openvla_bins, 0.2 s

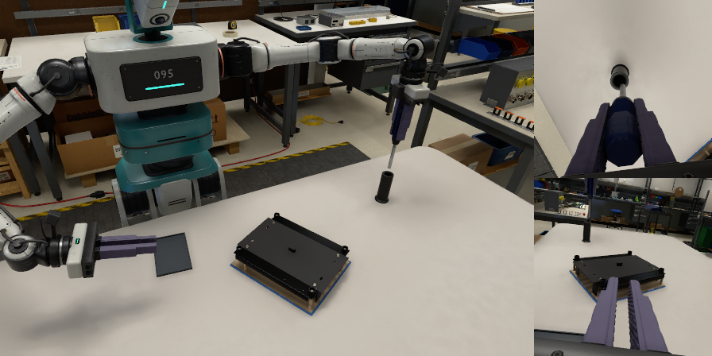R -270 155 851, 95 -1 32, 28 54 -79, 14. L 405 -138 1133, -2 83 56, 23 55 -80, 29. Base. Camera 782, 2 -82 -57

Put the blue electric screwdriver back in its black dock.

128 128 128 128 128 128 27 131 132 136 127 126 128 0 128 128 128
